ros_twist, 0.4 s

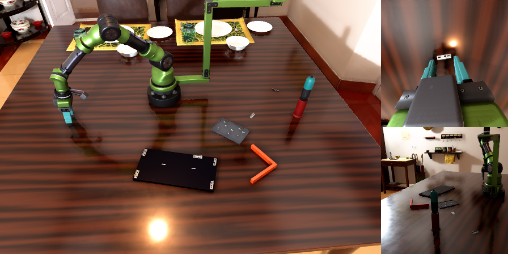R 139 -442 22, 1 -12 -99, -99 -12 1, 46. Camera 1111 41 865, -71 6 -70, 9 100 0

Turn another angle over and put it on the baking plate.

twist: {linear: {x: -0.001, y: -0.002, z: -0.013}, angular: {x: 0.00, y: 0.00, z: 0.00}}
gripper: {position: 0.046}
